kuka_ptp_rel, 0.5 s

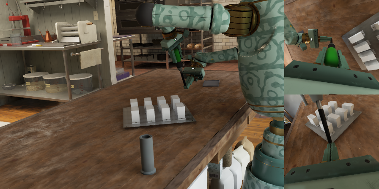R joints 62 15 -66 59 132 -78 119, 521 35 82, -22 81 -54, 97 26 0, 2. L joints 110 44 -102 107 123 -70 83, 497 116 241, 10 -40 -91, -5 91 -41, 34. Torso joints 302. Base. Camera -632 1230 476, 76 -60 -25, -63 -78 -7

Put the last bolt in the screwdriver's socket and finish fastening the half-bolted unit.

R: PTP_REL {A1 0.00, A2 0.01, A3 -0.02, A4 0.05, A5 -0.03, A6 0.04, A7 0.03}
R: GRIP(0.0)
L: PTP_REL {A1 -0.36, A2 -0.03, A3 -0.05, A4 -0.07, A5 -0.39, A6 0.27, A7 -0.14}
L: GRIP(0.9)
